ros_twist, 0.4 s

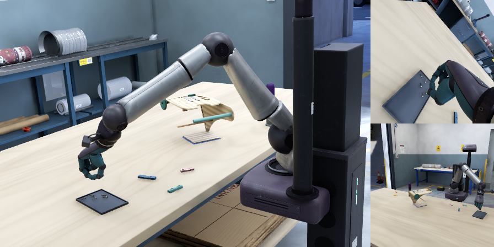R 505 414 67, 0 -5 -100, 100 10 0, 0, tips 18 40 107, 19 52 109, 7 45 63, -10 43 56, -22 42 51. Base. Camera -560 1277 622, 60 -75 -28, -79 -61 -6

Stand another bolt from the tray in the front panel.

twist: {linear: {x: 0.043, y: -0.160, z: 0.158}, angular: {x: -0.29, y: 0.00, z: -0.35}}
gripper: {position: 0.000}
thumb: {thumb_x: 0.000, thumb_y: 0.000, thumb_z: 0.000}
index: {index_x: 0.000, index_y: 0.000, index_z: 0.000}
middle: {middle_x: 0.000, middle_y: 0.000, middle_z: 0.000}
ring: {ring_x: 0.000, ring_y: 0.000, ring_z: 0.000}
little: {little_x: 0.000, little_y: 0.000, little_z: 0.000}
cmd_vel: {linear: {x: 0.000, y: 0.000}, angular: {z: 0.000}}
